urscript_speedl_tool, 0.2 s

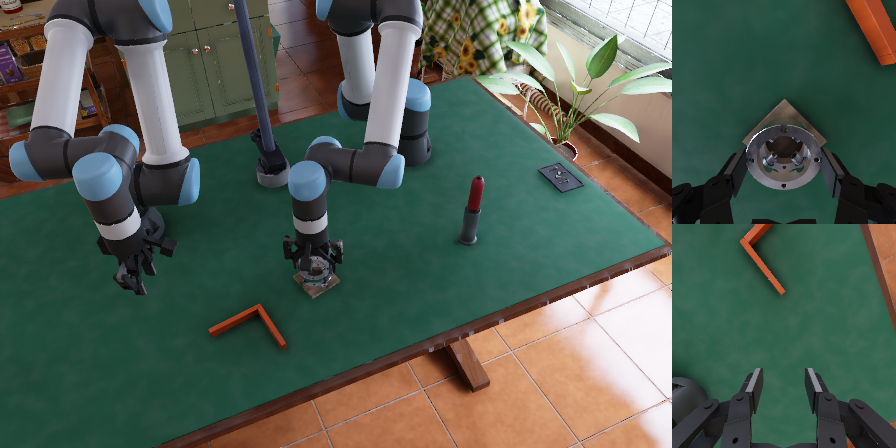R -431 863 724, 1 100 0, -13 0 -99, 46. L -88 1003 863, 0 100 1, -99 0 13, 74. Camera 1825, -3 71 71, 100 4 0

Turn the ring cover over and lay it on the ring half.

speedl(in_tool([0.000, 0.000, 0.000, 0.00, 0.00, 0.00]), a=5) # right
rq_move(117) # right
speedl(in_tool([-0.032, 0.000, 0.060, 0.00, 0.00, 0.00]), a=5) # left
rq_move(70) # left
